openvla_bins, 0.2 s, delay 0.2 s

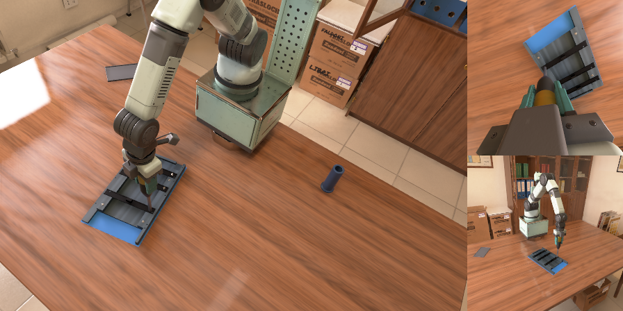R -236 75 890, -12 61 78, -73 -59 35, 37. Camera 1703, 12 -62 -78

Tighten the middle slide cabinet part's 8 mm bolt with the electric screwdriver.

128 128 128 128 128 128 0
